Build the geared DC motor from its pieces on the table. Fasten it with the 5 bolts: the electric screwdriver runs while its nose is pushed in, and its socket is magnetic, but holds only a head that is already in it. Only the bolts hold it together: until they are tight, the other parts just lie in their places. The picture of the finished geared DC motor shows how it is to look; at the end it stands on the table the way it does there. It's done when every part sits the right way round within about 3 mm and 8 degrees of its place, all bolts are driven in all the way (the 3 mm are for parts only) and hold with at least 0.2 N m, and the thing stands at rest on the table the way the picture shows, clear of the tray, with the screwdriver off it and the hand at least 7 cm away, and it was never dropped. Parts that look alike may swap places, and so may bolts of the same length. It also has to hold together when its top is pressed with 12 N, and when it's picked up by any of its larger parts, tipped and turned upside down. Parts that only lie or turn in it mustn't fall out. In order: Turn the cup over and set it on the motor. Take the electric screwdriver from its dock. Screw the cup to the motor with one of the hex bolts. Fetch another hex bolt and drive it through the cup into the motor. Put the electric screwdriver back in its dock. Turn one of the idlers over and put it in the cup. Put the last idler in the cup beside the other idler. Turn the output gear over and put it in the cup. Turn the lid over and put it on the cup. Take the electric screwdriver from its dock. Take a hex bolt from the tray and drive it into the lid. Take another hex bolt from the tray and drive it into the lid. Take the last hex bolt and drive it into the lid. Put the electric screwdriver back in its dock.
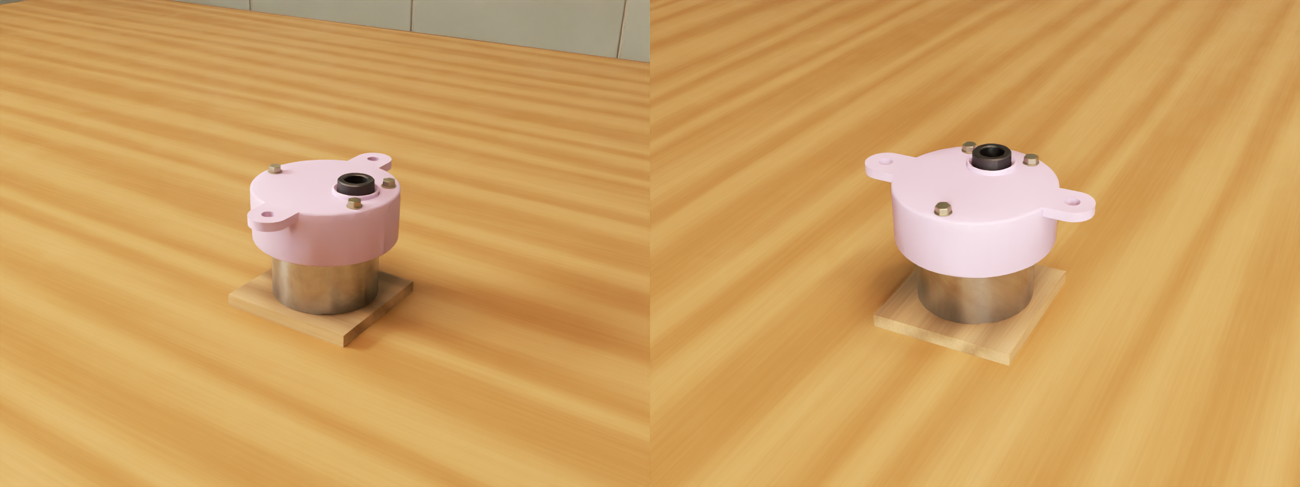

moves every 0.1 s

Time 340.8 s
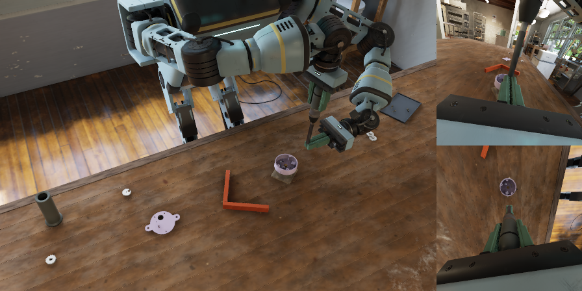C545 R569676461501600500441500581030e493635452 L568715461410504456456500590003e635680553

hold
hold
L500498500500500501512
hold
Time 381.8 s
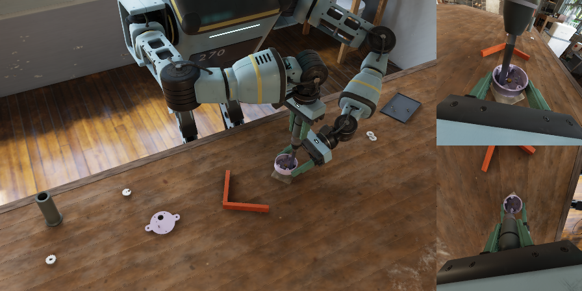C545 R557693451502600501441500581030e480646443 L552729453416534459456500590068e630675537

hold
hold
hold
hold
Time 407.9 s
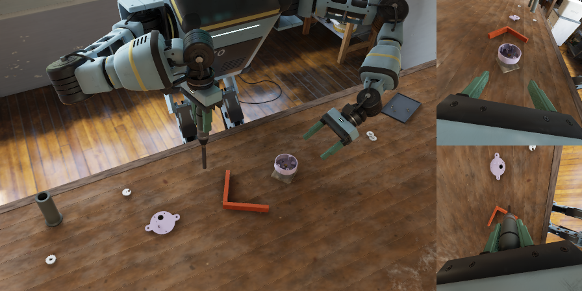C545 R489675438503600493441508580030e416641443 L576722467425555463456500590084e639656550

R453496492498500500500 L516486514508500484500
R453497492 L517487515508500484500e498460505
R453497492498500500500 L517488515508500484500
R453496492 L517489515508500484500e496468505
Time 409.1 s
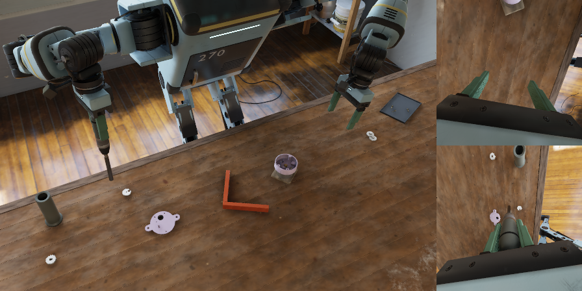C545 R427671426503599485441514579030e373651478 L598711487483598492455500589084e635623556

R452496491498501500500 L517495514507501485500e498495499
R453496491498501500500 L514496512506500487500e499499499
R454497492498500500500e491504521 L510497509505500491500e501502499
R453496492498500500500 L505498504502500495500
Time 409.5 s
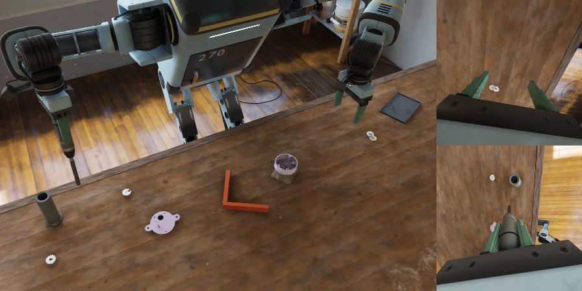C545 R406670422504598482441517579030e369653488 L604709491499600500456500590084e634622555

R454497492498500500500
R456498492498500501500
R461497493498500501500
R472498495498500500500
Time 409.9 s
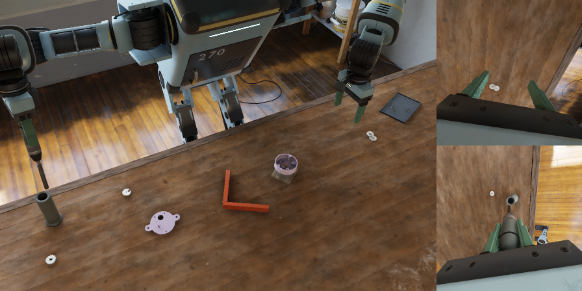C545 R388669419503598480441518579030e367654494 L604709492500600500456500590084e634622555

R484498497
R493498498
hold
hold
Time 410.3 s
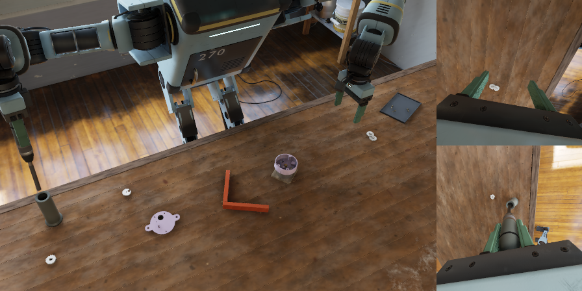C545 R385669418504598479441519578030e366654495 L604709492500600500456500590084e634622555

hold
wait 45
R500500500
R500506498501500501500
R501512496503500501500
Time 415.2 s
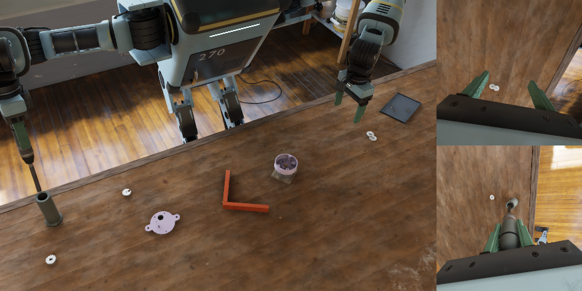C545 R385671417503598480441518579030e366654495 L604709492500600499456500590084e634622555

R501516494505500500500
R501518492506501500500
R501519490507501501500
R502520489509500502500
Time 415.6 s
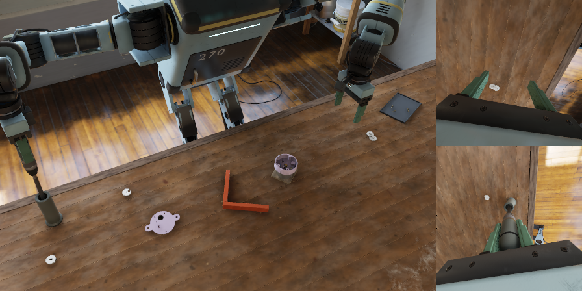C545 R385680414502600490442509581030e368652490 L604709492500600500456500590084e634622555

R502521488509500501500
R501522490508500501500
R500525494505500501500
R500527498
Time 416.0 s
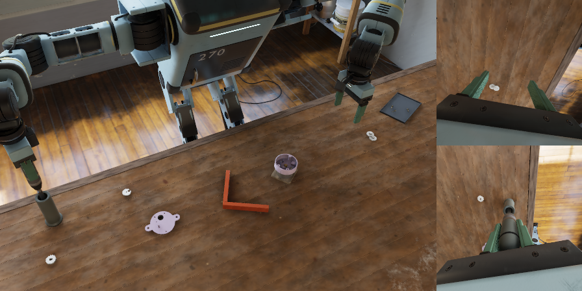C545 R386691410500600501441500581030e371652483 L604709491500600500456500590084e634622555

R500523500
R500517500
R500513500e500504501
R500511501
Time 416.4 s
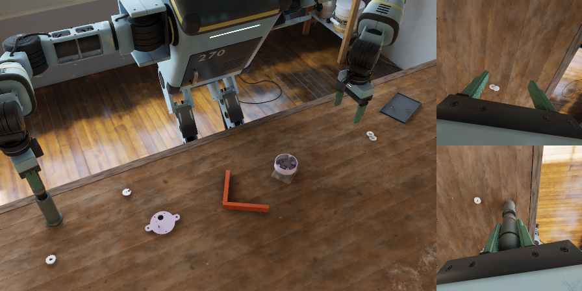C545 R386699410500600500441500581030e370652485 L604709492500600500456500590084e634622555

R500508500
R501505500
R501503500
R500501500
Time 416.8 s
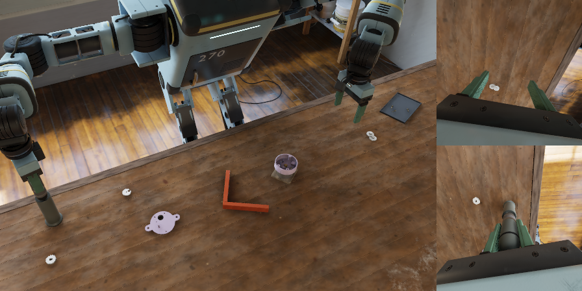C545 R386701410500600500441500581030e370653485 L604709492500600499456500590084e634623556

hold
hold
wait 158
R500500500501500500520
hold
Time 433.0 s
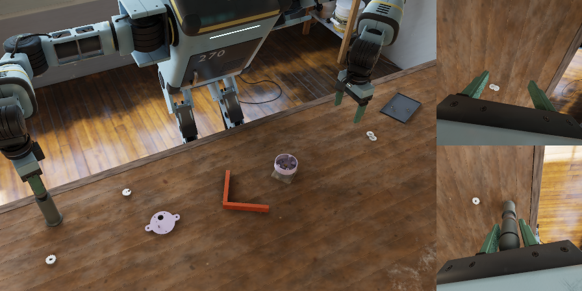C545 R386701410501600501441500581047e370653485 L604709492500600499456500590084e634623555

hold
hold
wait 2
R500496500
R500489500
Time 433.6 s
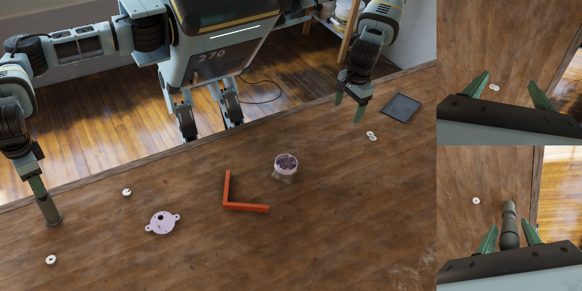C545 R386700410501600501441500581050e370653485 L604709492500600500456500590084e634623555

R500478500
R500465500
R500457500
R500453500
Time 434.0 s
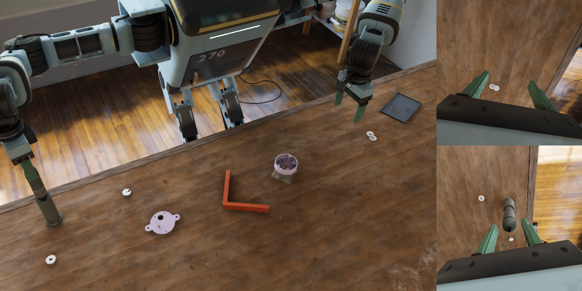C545 R386684410501600501441500581050e371652482 L604709492500600499456500590084e634623555

R500462500
R500481500
hold
hold
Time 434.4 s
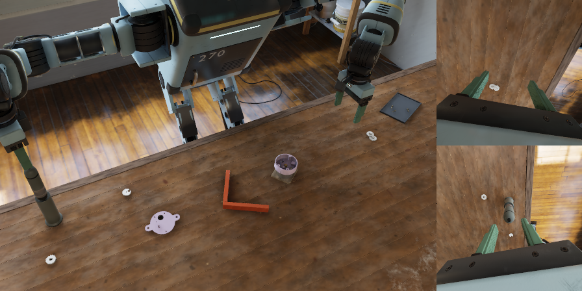C545 R386676410501600501441500581050e373651479 L604709492500600500456500590084e634623555

R500500499e499496502
hold
hold
R500501501500500500500
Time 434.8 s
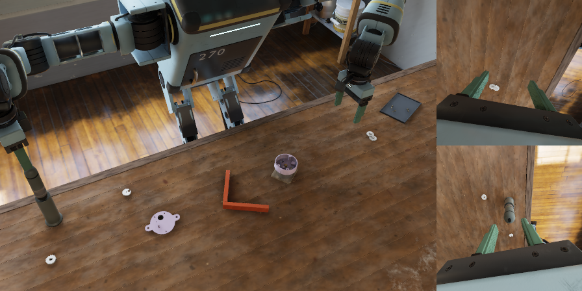C545 R386676409500600501441500581050e373650479 L604709492500600500456500590084e634622555

hold
Re499496502
Le500502501
Re499495502
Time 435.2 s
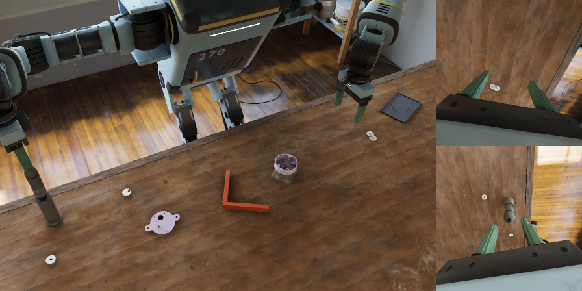C545 R386677410501600501441500581050e373650480 L604710492500600500456500590084e634622555

Le501503501
Re499491503
R500502500 Le501505501
Re499490504
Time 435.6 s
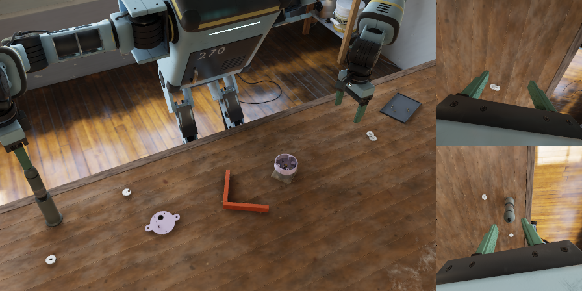C545 R386677410501600501441500581050e372648480 L604710492500600500456500590084e634621555

L500502502e500505502
Re499485506
R500504500e499484505 Le500505501
Re499479507
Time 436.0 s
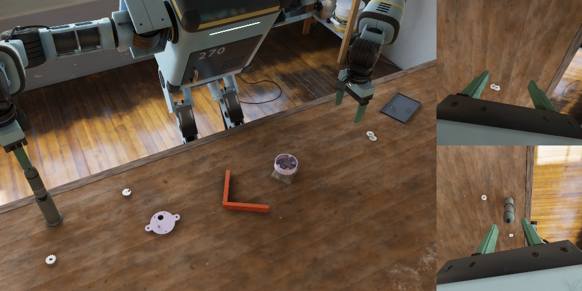C545 R385678410501600501442499581050e372645482 L604709492500600500456500590084e634621555

Re501480505
Re501474506
Re503478505
Re503477505
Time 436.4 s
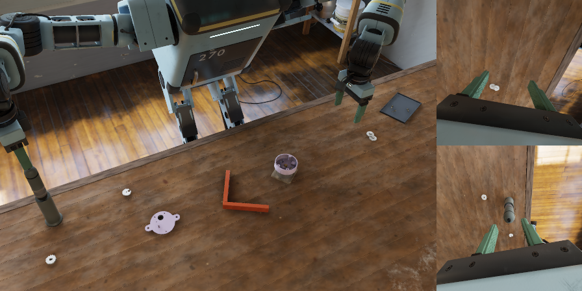C545 R386676410500600501441500581050e372636484 L604709492500600500456500590084e634622555

Re504478504
Re505476505
Re507477503
R500499500500500500503e508476503
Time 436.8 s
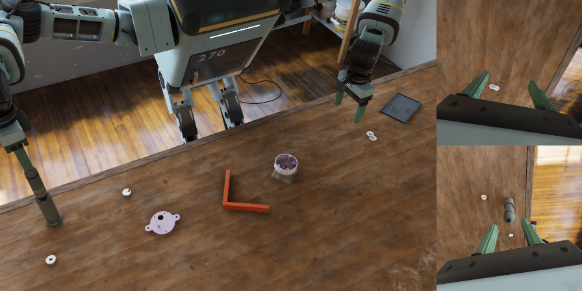C545 R386676410500600501441500581050e375626485 L604709492500600500456500590084e634623555

R503489501e507478503
R507476503500501500496
R516487508500502500500
R524514512500503500500
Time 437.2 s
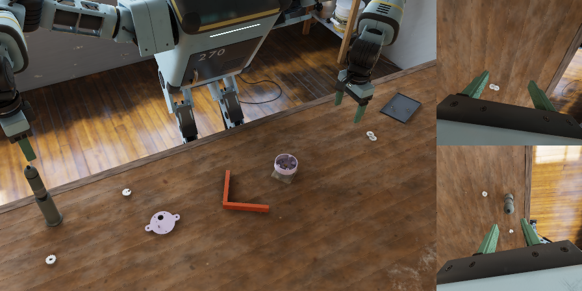C545 R391672412500600501443500582047e377619487 L604709492500600500456500590084e634622555

R528531514500504500500e496502508
R530535514500504500500
R531535514500504500500
R531535514500504500497
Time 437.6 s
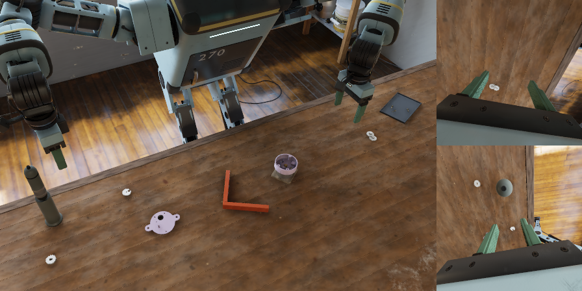C545 R404687418500600500448499586047e376620489 L604709492500600500456500590084e634622555

R530536514500504500507
R530535514500504500500
R531534514500504500500e502507490
R532534514500503500500
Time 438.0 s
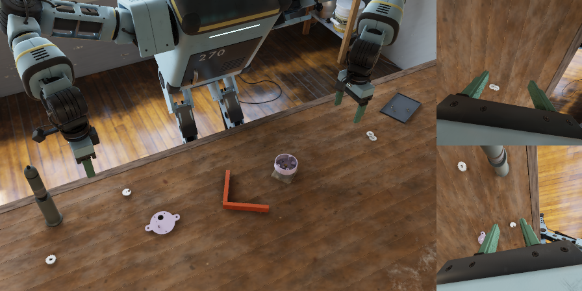C545 R417702425499600500454499589044e376623486 L604709492500600500456500590084e634623555

R531534514500503500500
R530534514500504500500
R529535513500504500500
R529536512500503500500
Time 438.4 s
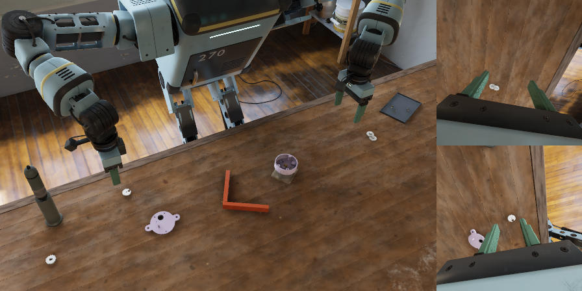C545 R430717431499600501458499591044e376634478 L604709492500600499456500590084e634623555

R520536509500502500500
R508536504
R502530500
R500522500
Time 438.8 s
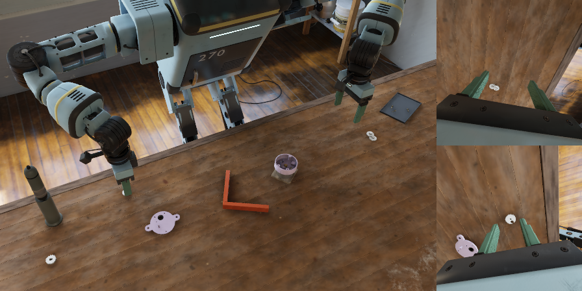C545 R434732432499600501460499591044e375655476 L604709492500600500456500590084e634623555

R500512500
hold
hold
hold
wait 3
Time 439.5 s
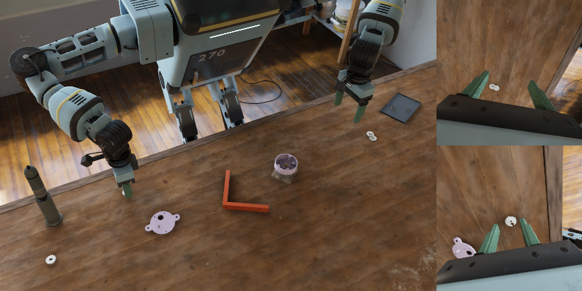C545 R434733432499600501460499591044e375659476 L604709492500600500456500590084e634623555

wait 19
R499502501500501500497
R498507502
R498510502500500500492
R499510501
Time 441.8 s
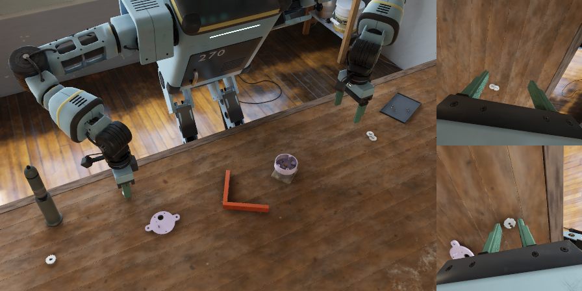C545 R433736433499600501460499592033e375659476 L604709492500600499456500590084e634623555

R500507501
hold
R500501500
R500500500500500500467
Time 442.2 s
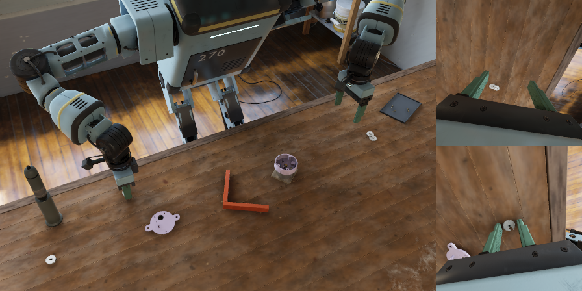C545 R433738433499600501460499592033e375661477 L604709492500600499456500590084e634623555

hold
hold
hold
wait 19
R500497500 L499500499500499502500
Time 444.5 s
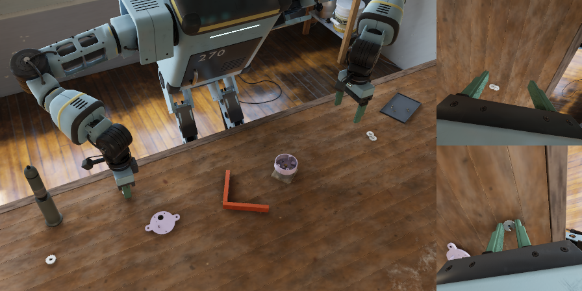C545 R433738433499600501460499592024e375660477 L604709492500600500455500590084e634623555

R500489500 L495500496499495506500e505510503
R506481500500499498500 L491499493498492509500e508518505
R518476502501496494500 L489499492498490512500e510524507
R530477504502493489500 L487499491497488513500e510527508
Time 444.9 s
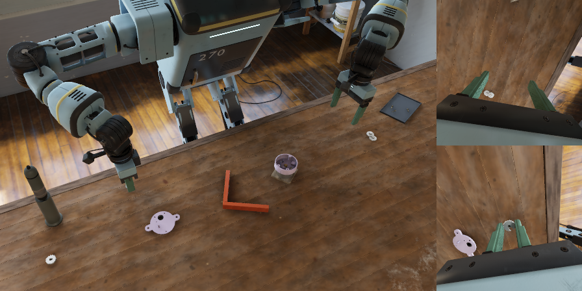C545 R439729434505600502456501590024e375655476 L600708488485599496445495583084e637629557

R537483505503491486500 L486498490497487514500
R540489506503491484500 L486498490497488514503
R542490505503491484500 L486497490497488514500
R542489505503491484500 L487497490498488514491
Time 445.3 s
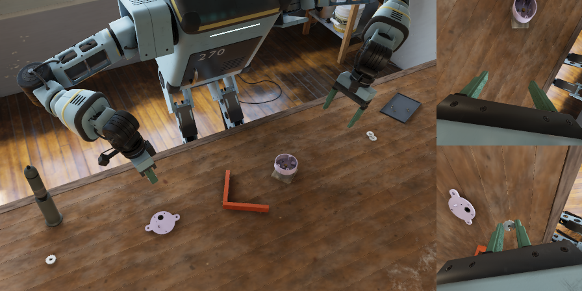C545 R456724436527596508445508583024e377671476 L593707484467593487432486572087e640636560

R542489506503491484500 L487498490498489514500
R541490506503491484500 L487497490499489515485
R541490507503491484500 L487496490499489515500
R541489506502491483500 L487496490500489515491
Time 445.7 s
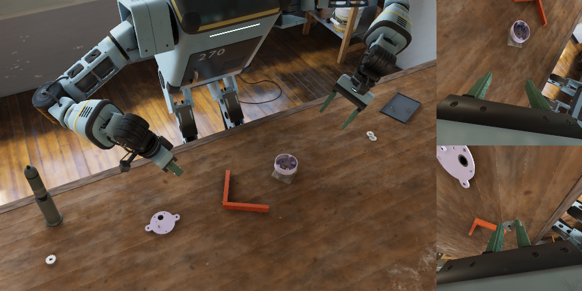C545 R474719440547586518437518576024e385685473 L588706479450584478426471560065e641640562

R541489506501492483500 L487497490500490516500
R541489506501492483500 L487497490501490516489
R542488506501492483500 L487496490502490516500
R542487506500493482500 L487496490502491516490
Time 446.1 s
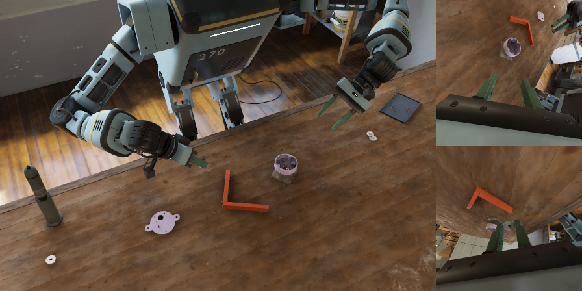C545 R492714442565571526435534568024e395696470 L582704475435570471427452548045e641645562

R541487507500494482500 L488496491502492516500
R540488506500494482500 L488495491502492516492
R540489505499495482500 L488495491503492517500
R540489505498495482500 L488496491503493517495
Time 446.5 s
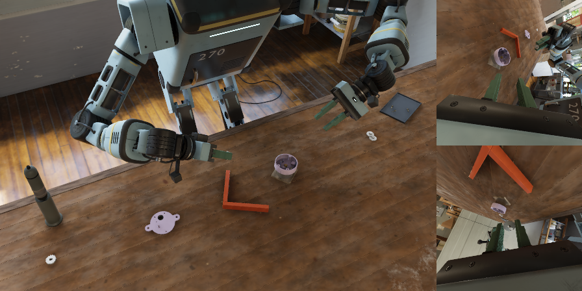C545 R510709445579552532441551562024e406706469 L577702471423554465436433537028e642651561

R539488505498496482500 L487496491503494517500
R539488505498496482500 L488496490504494517500
R538489505498496482500 L488496490505494517500
R538489506498497482500 L488495491504495518500
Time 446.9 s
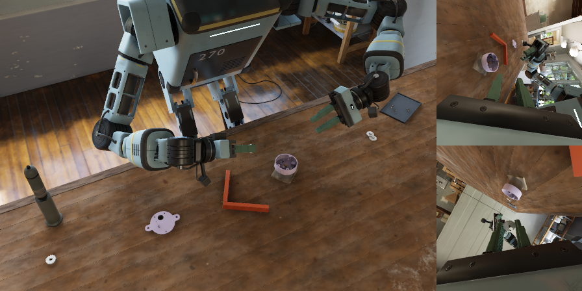C545 R527703448588530537453568557024e420715470 L571700466415535461453416528029e641659559

R538488506498497482500 L488495491504496518500
R538488505498497482500 L489495491505496518503
R537489505498497482500 L490495491505497518500
R534490505498497483500 L488495490505497517495e496517492
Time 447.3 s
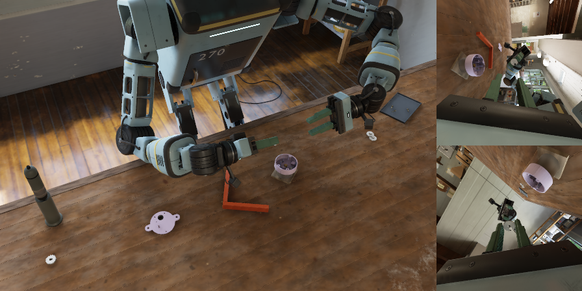C545 R543698450591506541471580553024e436722474 L567698462410514458476405519032e639668556

R526492503498498487500 L485495489505496517500
R516495502499499492500 L481496488504497514500
R507497501 L479497487502498509500
R502500500500500499500 L478498488501499504500
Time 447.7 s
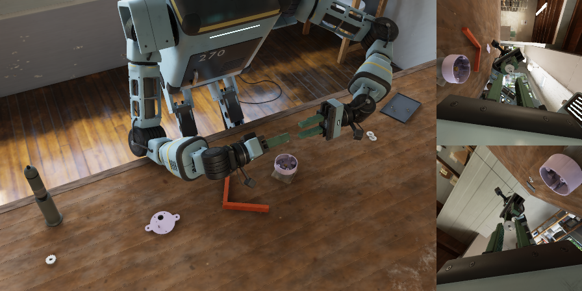C545 R550697451591497542478583552024e445725475 L558697457411500455493401514026e636675551

L481499491
L486499494
hold
hold
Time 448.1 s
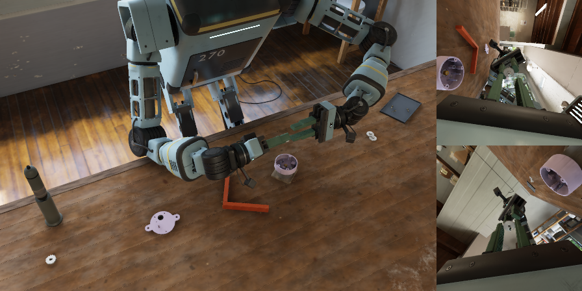C545 R550697451591497542479583552024e445725476 L554696455411500455493401514026e635677547

hold
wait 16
L499500500500500501497
L495501498500501501500
L490502495500501500493
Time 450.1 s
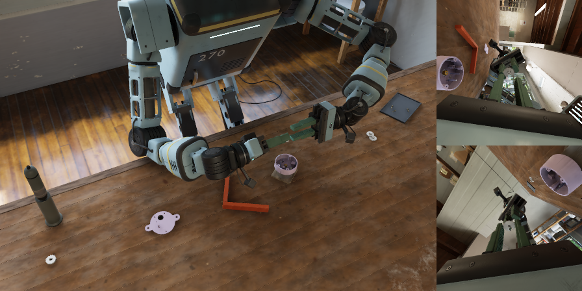C545 R550697451591497542479583552024e445725476 L553696454410499456494401514023e634677546

L489502494
L490501495
L494500498
hold
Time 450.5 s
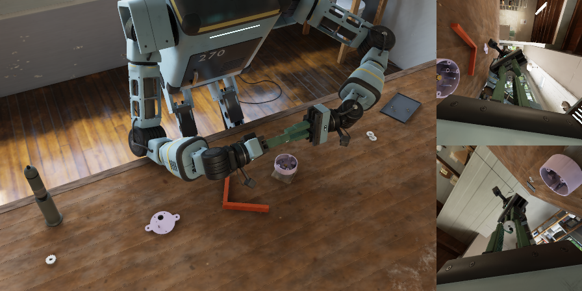C545 R550697451591497542479583552024e445725476 L549697452410500456493401514016e633678543

L500500500
L500500500500501500484
L500500500
L500500500500500500500
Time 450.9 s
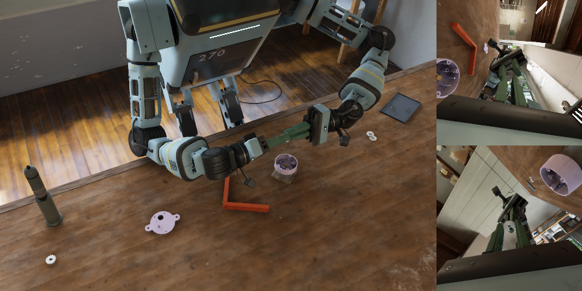C545 R550697451591497542479583552024e445725476 L549697452410500457494401514009e632678543

hold
hold
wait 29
R500500500500500500515
R500500500500500500512
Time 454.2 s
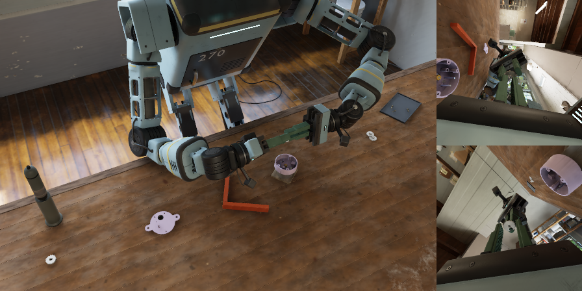C545 R550697451591497542479583552035e445725476 L549697452410500456493401514008e633678543

hold
hold
R499500500
R494500497
R486500494
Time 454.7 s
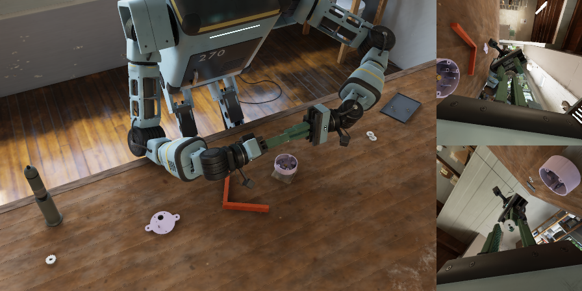C545 R548697450591497542479583552036e445725476 L549697452410500456493401514008e633678543

R475501489500499501500
R466502485499500502500
R465504486497500506500 L499502500500501496500
R469505490495500511500 L499504500499502491500
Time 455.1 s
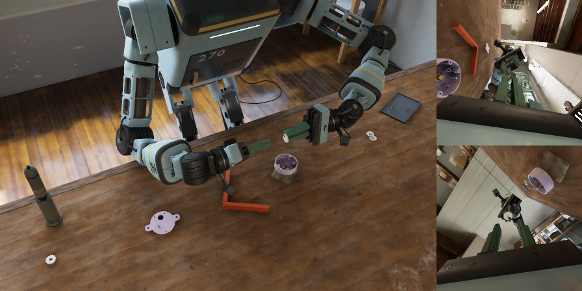C545 R534698444591505542473583549036e436723474 L549697452410503457490402514008e633677543

R476505493494500514500 L499505500499503487500e502475491
R482506496493500516500 L498507500499503484500
R485507498492500517500 L498508500498504483500
R485507498492500517500 L499509501498504482500
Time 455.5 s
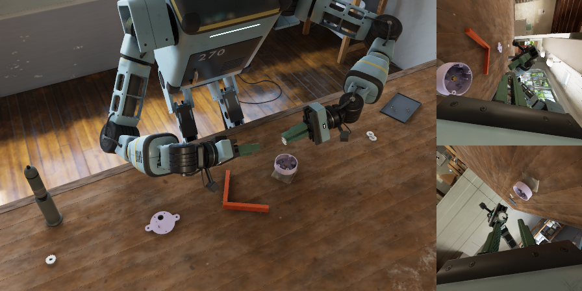C545 R526701443586531540454579540036e426716468 L548701453411524462468407518008e633666539

R484506498493499516500 L500507500498504482500
R484506498493499516500 L499507501499504483500
R484506498492500517500 L499507501499504483500
R484506498492500517500 L500507500498504483500
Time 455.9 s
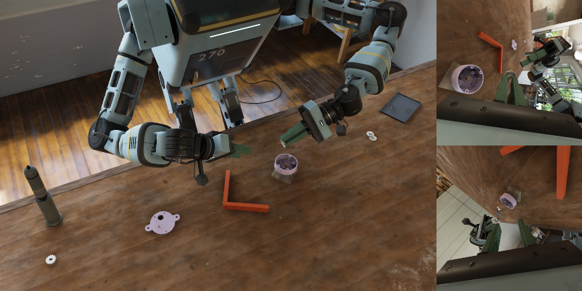C545 R519703442575555535435569531036e421708462 L548704453418545466446419522008e632653533

R484505497493500517500 L500507500499504483500
R484505497493500517500 L500507501499505483500
R483505497492500516500 L500507501500506483500
R482505497492500516500 L500507501500506483500
